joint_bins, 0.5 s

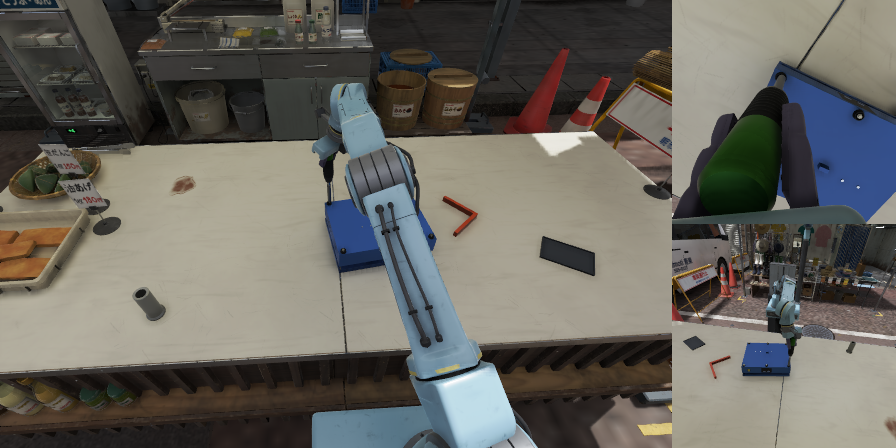R joints -15 64 -21 38 12 78 110, 803 150 257, 24 22 -94, 71 -70 1, 30. Torso joints 560. Base. Camera 21 180 789, 69 -4 -72, -6 -100 0

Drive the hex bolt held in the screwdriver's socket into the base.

127 126 128 133 129 125 128 0 128 128 128 128
